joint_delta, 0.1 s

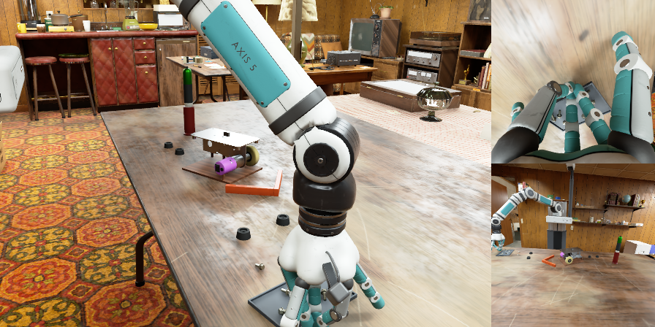R joints 45 69 70 -1 41 -149, 514 -453 24, 0 0 -100, -24 97 0, 0, tips 0 -7 147, 89 -29 145, 6 3 150, -6 3 150, -100 -32 140. Torso joints 755. Base. Camera 230 -858 437, 38 86 -35, 92 -40 0

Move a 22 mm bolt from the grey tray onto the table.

R497492516500492503501t500509494i500500500m491493495r510492494l500500500 B500500500
